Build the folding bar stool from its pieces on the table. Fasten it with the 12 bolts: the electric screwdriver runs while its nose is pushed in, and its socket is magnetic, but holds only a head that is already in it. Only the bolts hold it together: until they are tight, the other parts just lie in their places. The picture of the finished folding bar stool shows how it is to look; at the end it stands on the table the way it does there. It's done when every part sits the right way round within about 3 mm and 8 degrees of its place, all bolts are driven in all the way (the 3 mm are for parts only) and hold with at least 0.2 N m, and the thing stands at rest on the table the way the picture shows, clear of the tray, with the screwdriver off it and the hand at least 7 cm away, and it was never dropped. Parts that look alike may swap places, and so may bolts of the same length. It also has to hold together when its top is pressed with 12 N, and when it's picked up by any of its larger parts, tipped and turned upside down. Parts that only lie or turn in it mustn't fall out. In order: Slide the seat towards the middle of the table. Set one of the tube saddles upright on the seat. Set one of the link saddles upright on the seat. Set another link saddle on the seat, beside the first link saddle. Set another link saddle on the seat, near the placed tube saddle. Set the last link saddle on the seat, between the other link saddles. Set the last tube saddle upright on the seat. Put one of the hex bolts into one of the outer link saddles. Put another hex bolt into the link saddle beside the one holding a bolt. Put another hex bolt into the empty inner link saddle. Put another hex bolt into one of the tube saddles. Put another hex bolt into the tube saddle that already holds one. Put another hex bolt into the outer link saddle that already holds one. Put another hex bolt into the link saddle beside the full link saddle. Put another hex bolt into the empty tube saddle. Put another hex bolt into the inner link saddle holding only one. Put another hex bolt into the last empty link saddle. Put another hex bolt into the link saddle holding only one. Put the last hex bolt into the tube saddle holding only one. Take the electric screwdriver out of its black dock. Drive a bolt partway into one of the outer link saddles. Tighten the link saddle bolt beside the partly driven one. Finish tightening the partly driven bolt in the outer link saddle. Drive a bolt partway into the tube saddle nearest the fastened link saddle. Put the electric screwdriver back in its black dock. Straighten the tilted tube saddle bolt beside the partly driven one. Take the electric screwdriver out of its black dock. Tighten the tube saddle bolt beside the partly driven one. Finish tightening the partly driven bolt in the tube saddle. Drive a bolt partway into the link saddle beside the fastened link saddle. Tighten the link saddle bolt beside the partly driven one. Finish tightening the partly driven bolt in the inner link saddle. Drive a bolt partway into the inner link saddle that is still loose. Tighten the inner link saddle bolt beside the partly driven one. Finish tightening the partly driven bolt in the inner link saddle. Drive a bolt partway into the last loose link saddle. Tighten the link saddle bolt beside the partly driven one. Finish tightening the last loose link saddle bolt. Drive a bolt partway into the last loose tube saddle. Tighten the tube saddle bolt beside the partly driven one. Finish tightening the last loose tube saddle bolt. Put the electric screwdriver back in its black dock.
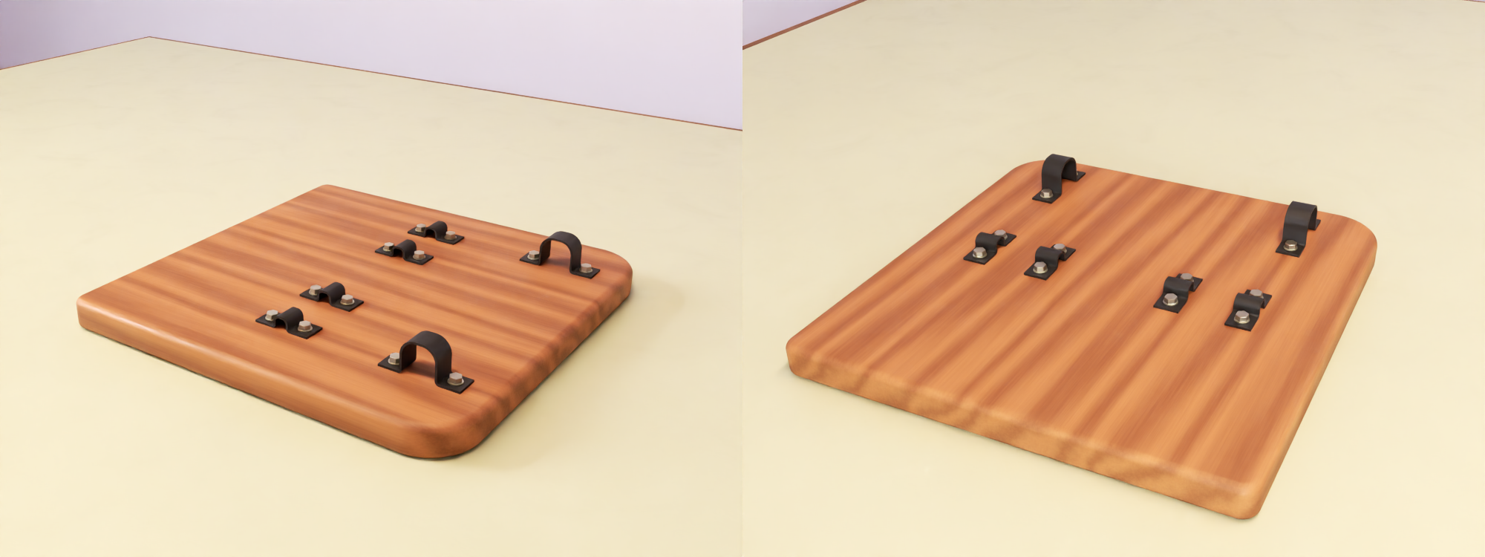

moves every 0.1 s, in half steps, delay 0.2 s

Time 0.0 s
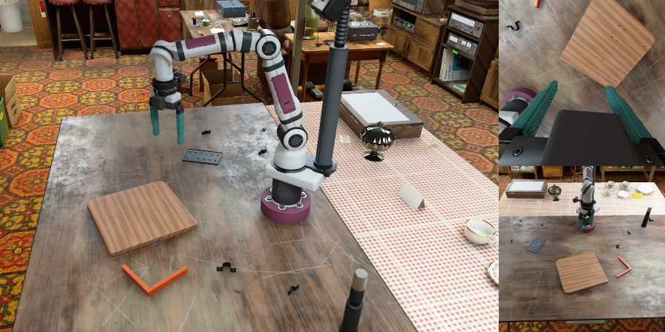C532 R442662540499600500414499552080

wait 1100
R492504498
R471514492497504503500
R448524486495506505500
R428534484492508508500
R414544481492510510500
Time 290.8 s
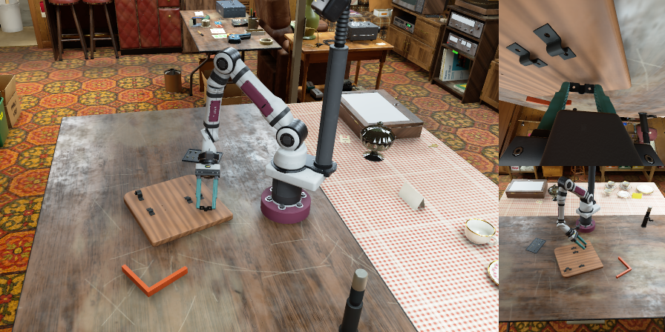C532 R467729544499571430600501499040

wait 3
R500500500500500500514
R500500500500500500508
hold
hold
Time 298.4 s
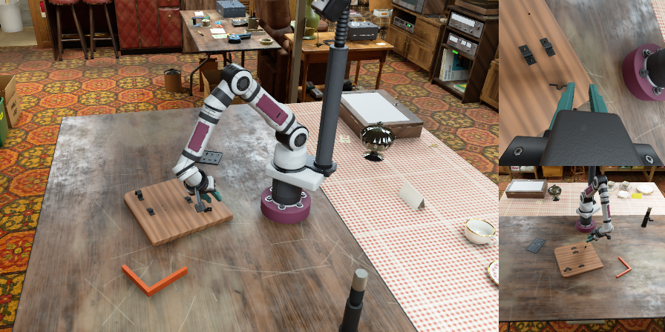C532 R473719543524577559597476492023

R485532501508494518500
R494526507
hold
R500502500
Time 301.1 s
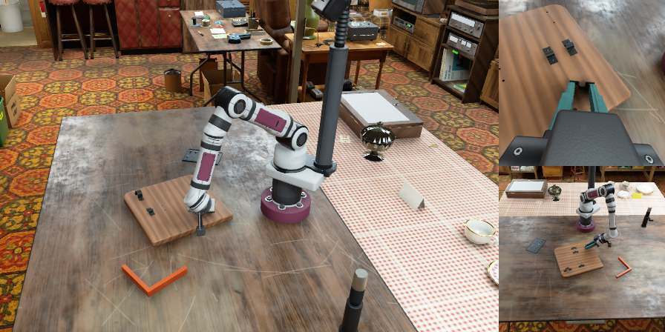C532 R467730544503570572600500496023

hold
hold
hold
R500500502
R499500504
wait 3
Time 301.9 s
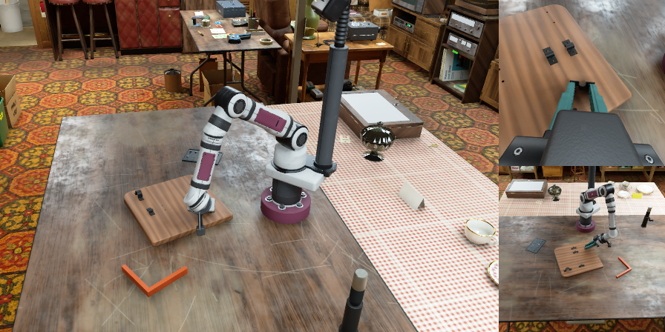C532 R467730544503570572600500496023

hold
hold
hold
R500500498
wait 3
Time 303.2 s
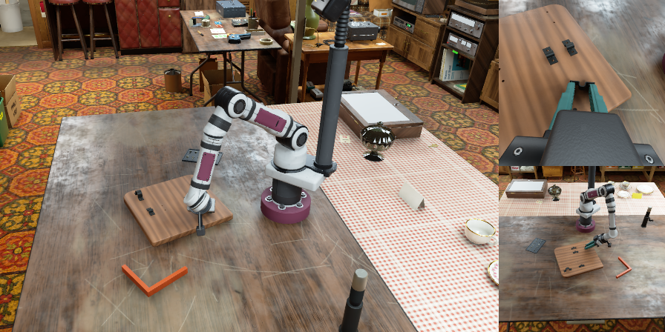C532 R467730544503570572600500496023

hold
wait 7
R500490500
R500478500
R500478500
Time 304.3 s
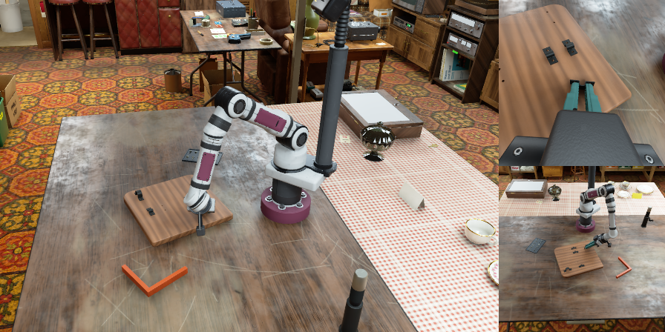C532 R467730544503570572600500496010

hold
hold
hold
hold
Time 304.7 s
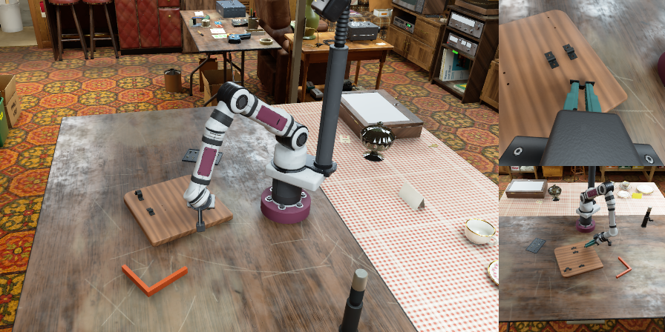C532 R467727544503570572600500496010

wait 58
R500494500
R500484498
R506476499498502498500
R522472501492506490500
R543476499484514480500
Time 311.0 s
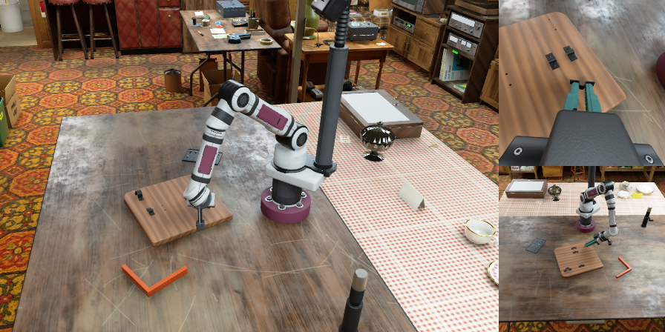C532 R467725544503570571600500496010

R565488492474522468500
R578500482463528461500
R576502470455530462500
R567500455450530467500
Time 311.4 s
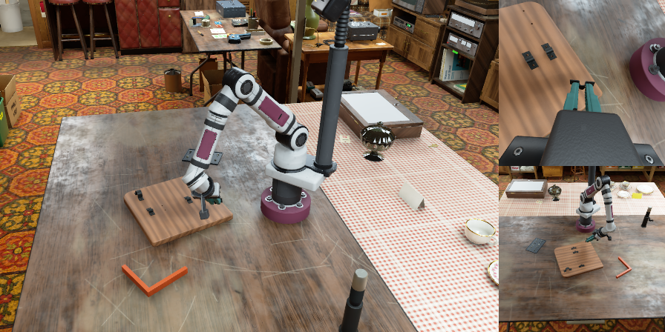C532 R477721543522577559598482487010

R554494442444530473500
R537490432441530481500
R518486426439530487500
R498482424440532495500
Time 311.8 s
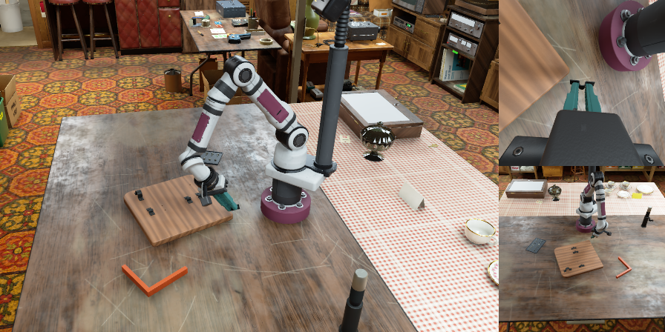C532 R491721532548585522587456480010

R479480426439534505500
R459476434442534514500
R441474442446536521500
R424472455451538526500
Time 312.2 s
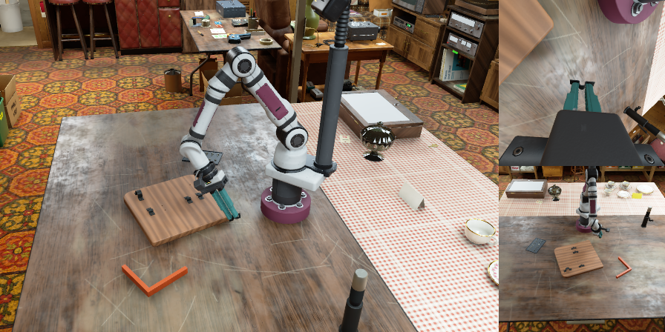C532 R489717517549583474583446482010

R408470472458542534500
R397474492465546537500
R388482514473548539500
R388490537483550539500
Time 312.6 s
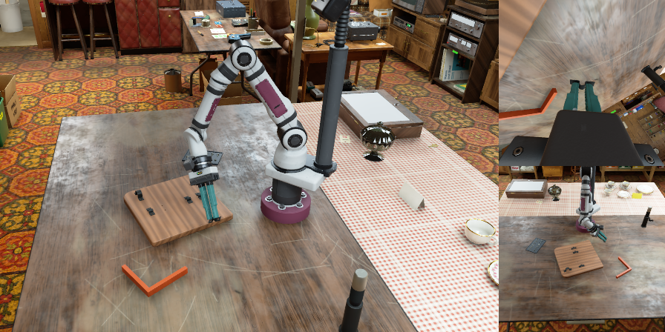C532 R473710508520575437587457475010

R395496561493550540500
R409504578503548533500
R423514592510548527500
R439522601514546521500
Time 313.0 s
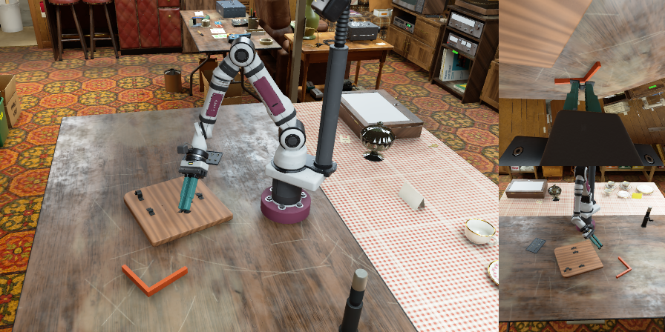C532 R450708517477567430583476450010

R456528607517544516500
R471536604521540509500
R483544595520534502500
R494550572515526499500
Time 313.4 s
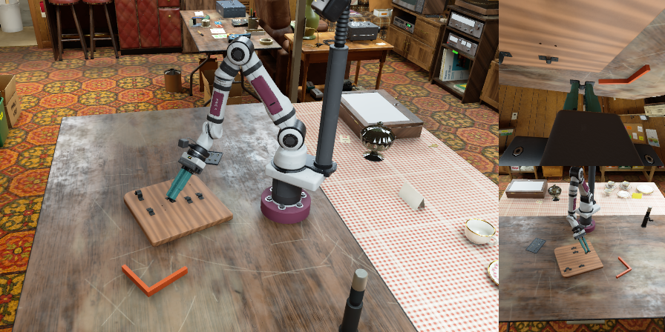C532 R439713538449568447566492425010

R499552541511516498500
R500544518
R501524506
hold
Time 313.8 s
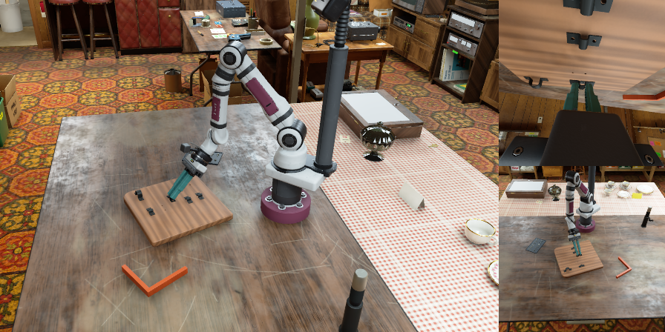C532 R437722551442571462554499416010

hold
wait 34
R498500500
R487504493
R476508487500502500500
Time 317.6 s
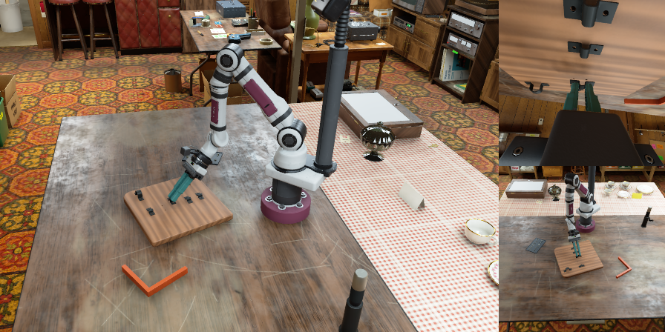C532 R437724551442572462554499416010

R470512485
R474516488
R484518490500500500500
R493516496
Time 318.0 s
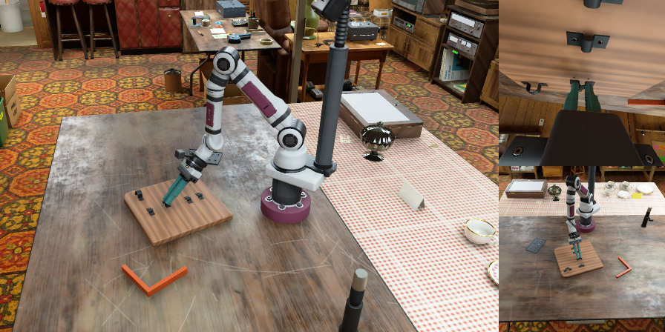C532 R432726549441572463553499415010

hold
R500502500
hold
hold
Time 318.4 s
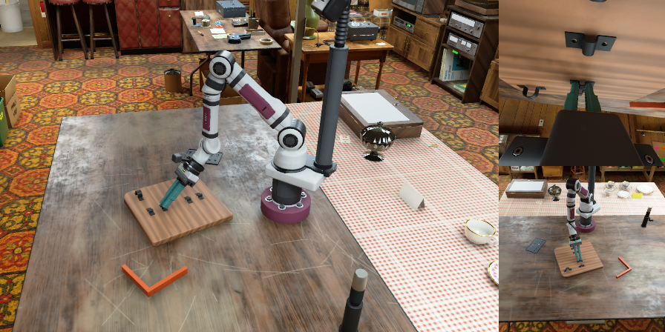C532 R430729548441572463553499415010

hold
hold
hold
R500502502
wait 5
R500502500500500500515
R500502500500500500508
hold
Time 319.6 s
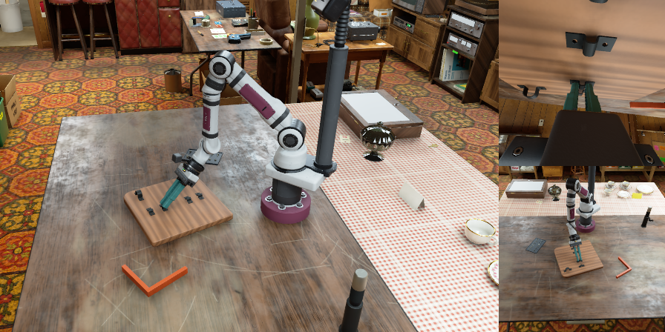C532 R430729548441572463553499415010

hold
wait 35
R500496502
R503488503
R505474505
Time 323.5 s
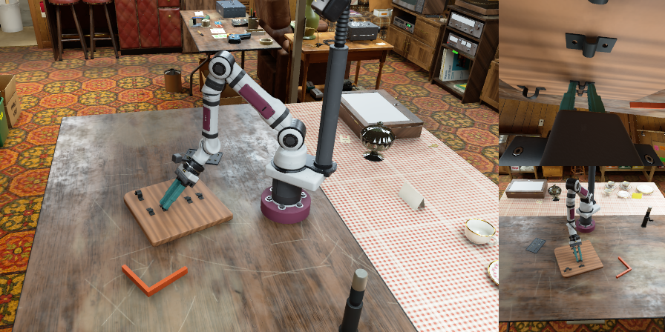C532 R430729548441572463553499415018

R499458504501500504500
R486442497504498509500
R470426485505496513500
R457414474504494517500
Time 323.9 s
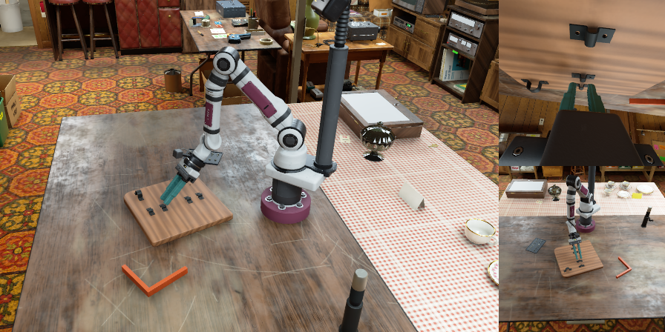C532 R431724549440571463553500415018

R450410465504492519500
R450410456504492519500
R452410449502494519500
R455410443500494518500
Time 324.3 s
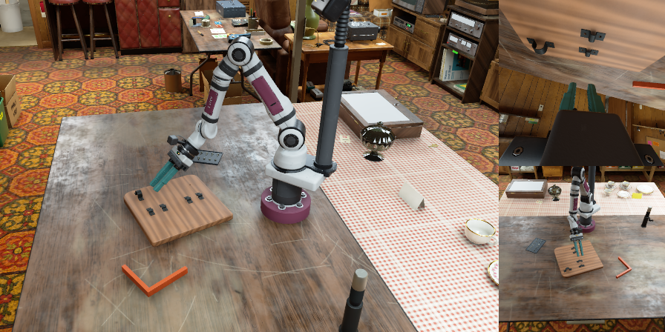C532 R423707544434566463556510417018

R460414440498492518500
R463416435497492516492
R466420431497494516500
R468422430495494513500
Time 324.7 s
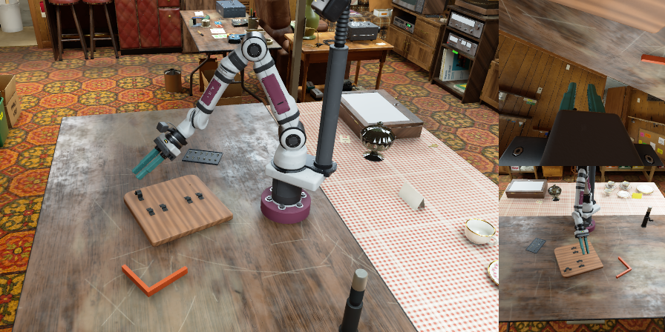C532 R414688532428558461558518420018

R473422427493494513500
R478424423494494511500
R481428418492492510500
R484430415490492508500
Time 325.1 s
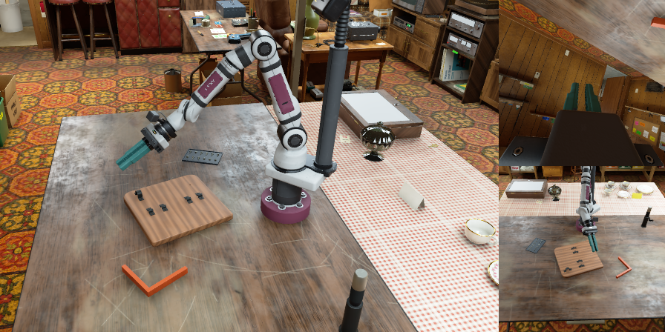C532 R407671517425550457559521422010

R491432412490494508500
R497434409490494506500
R504438409489492504500
R508442408489492504500
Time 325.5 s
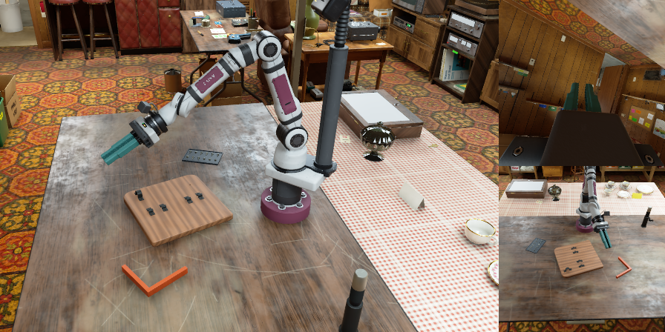C532 R404656499424543451561521423010

R513446405489492504500
R518452401487492501500
R524456401488494499500
R530460402488494497500
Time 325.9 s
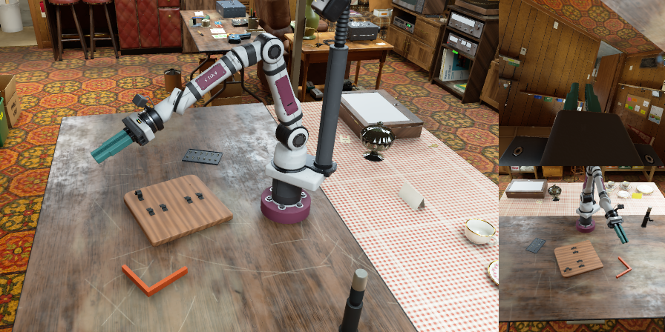C532 R406643480425537445564517425010

R534464403489492495500
R539470404487492493500
R546476402487492493500
R554482403489492494500
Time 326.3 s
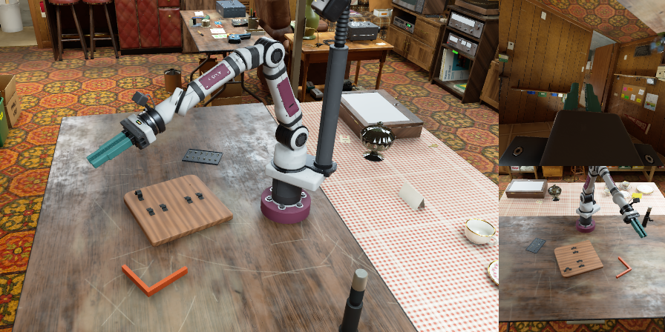C532 R412634459428534439567509426010

R559488407490492492500
R563492409490492490500
R564496414492494490500
R567500417494494490500
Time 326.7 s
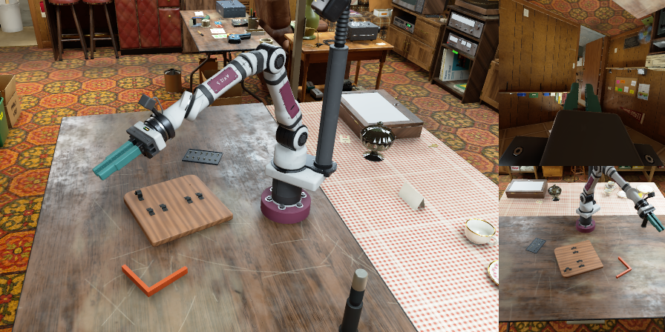C532 R423629439434533433571500430010

R573506418494492489500
R579512421495492487500
R580516425495494487500
R582520432497494487500
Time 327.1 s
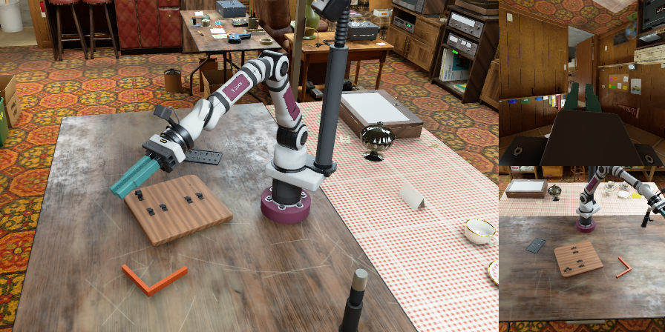C532 R437629421439535429573491433010

R587524437499494487500
R589528442501494488500
R591528448501494486500
R594532453501494486500
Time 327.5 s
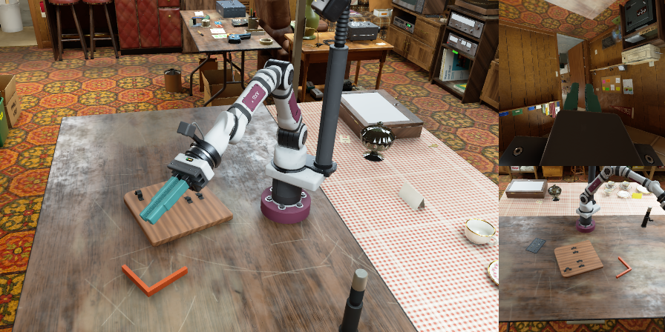C532 R455633406445539426574482435010

R595536457503494486500
R596540462505494489500
R598542466505494489500
R599546470505496489500
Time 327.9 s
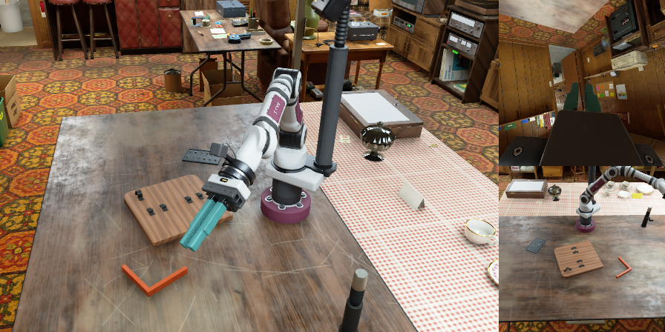C532 R474639396451545425574476438010

R599550477506496489500
R598550483508496490500
R599552489508496490500
R598552493510496490500
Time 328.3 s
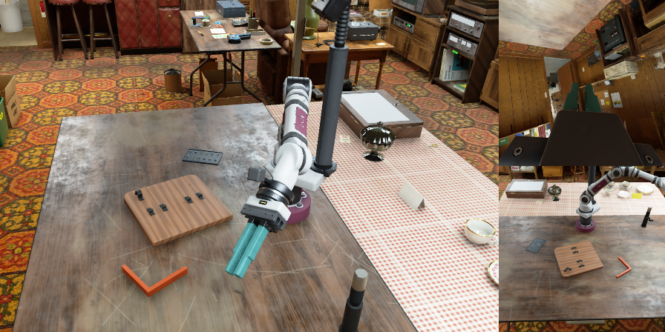C532 R495649390457551426574473439010

R597552499510498492500
R598550503510498492500
R595554506511498494500
R594556508511496494500
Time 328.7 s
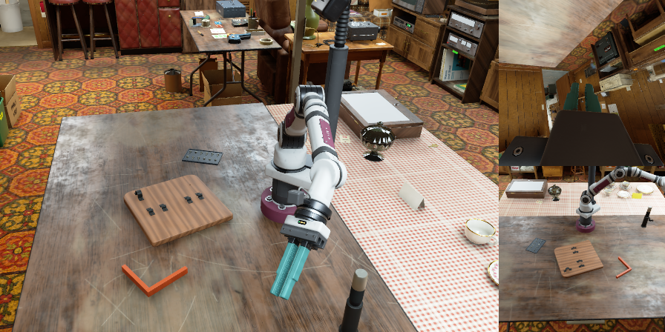C532 R516660388462559428573472438010

R592558512511496496500
R593558516511498496500
R594560521513498497500
R592560526513498499500
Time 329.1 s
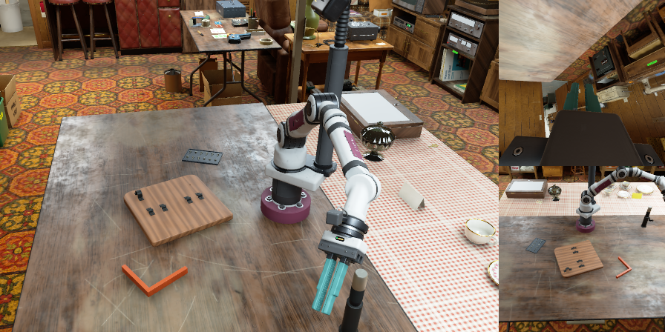C532 R536671390465565433574474437010

R589560532512498501500
R586560535512498501500
R584560537512498501500
R582558538510500502500
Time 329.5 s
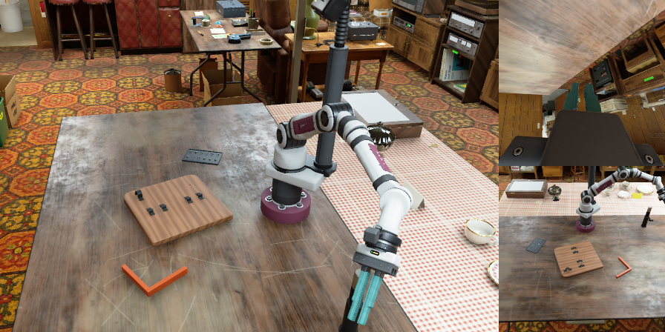C532 R555684396466571438574480436010

R579562542510500502500
R575566543512498503500
R572566544511498505500
R569566548509498506500
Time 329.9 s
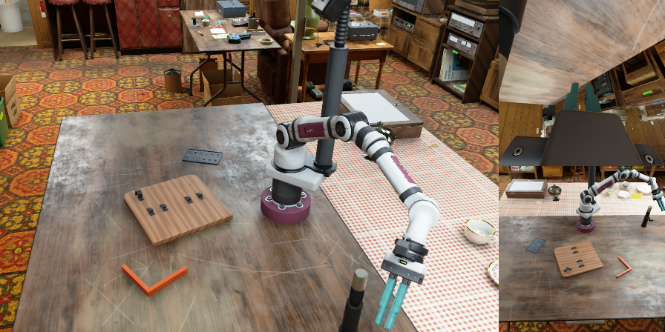C532 R573697404465574443574486435010

R567568551507498506500
R561570550507498506500
R550574544507498508500
R534572532507498506500
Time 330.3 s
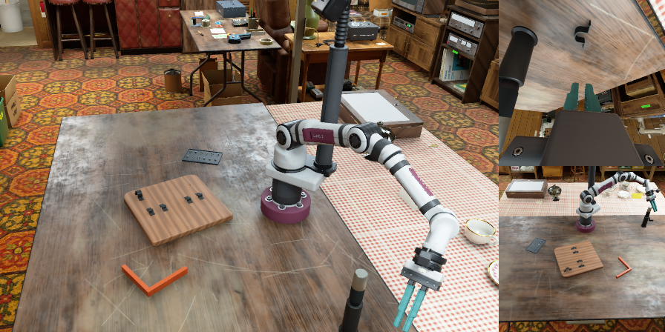C532 R587711414462576448576493435010

R515560516
R505542503502500500500
R500522500
hold
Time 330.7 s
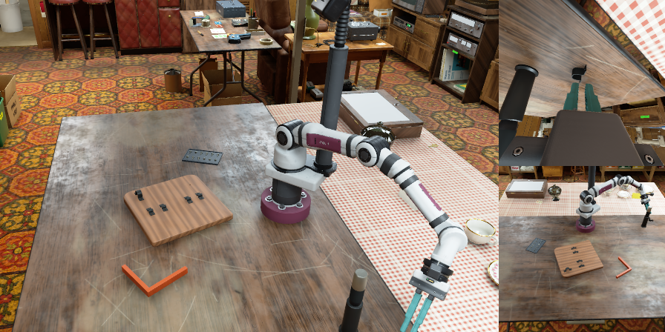C532 R595725421459577450576499436010

hold
hold
hold
hold
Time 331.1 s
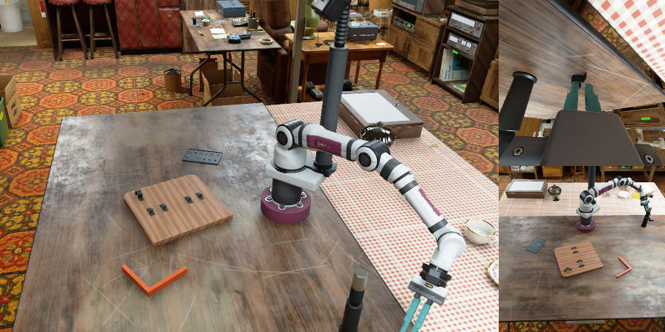C532 R595728421459577451576499435010

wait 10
R500502498
R501510496
R501520494
R500526492
R498526491500498500500
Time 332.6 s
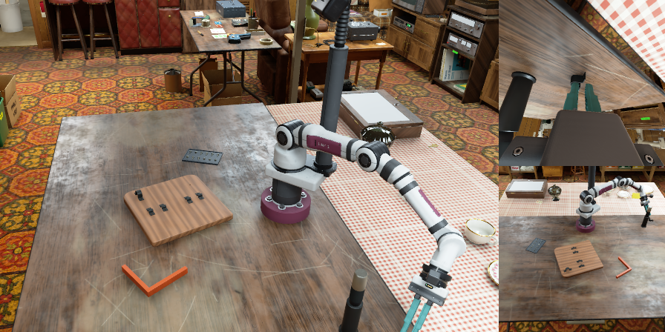C532 R595729420459577451576499435010

R497520493
R499514496
R500508498
hold
